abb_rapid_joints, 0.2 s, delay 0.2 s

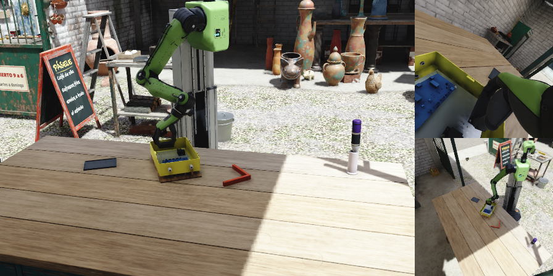R joints -21 36 107 -103 120, 245 -450 850, -2 -4 -100, -37 -93 4, 49, tips 16 14 124, 23 78 125, 7 78 125, -10 43 56. Torso joints 826. Base. Camera 1798 -1449 1590, -73 58 -37, 64 77 -3
MoveAbsJ [-21.4,36.3,106.6,-103.3,119.7], vmax, fine, tool0;
g_MoveTo 49.1;
Set_thumb [15.8,14.1,124.3];
Set_index [23.4,78.4,125.4];
Set_middle [6.7,78.0,125.4];
Set_ring [-10.2,43.3,55.9];
Set_torso [826.3];
Set_base [0.0,0.0,0.0];

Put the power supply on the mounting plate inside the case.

MoveAbsJ [-21.0,35.0,103.1,-99.7,119.3], vmax, fine, tool0;
g_MoveTo 34.7;
Set_thumb [17.0,37.1,120.3];
Set_index [22.5,67.6,124.1];
Set_middle [6.4,66.4,122.5];
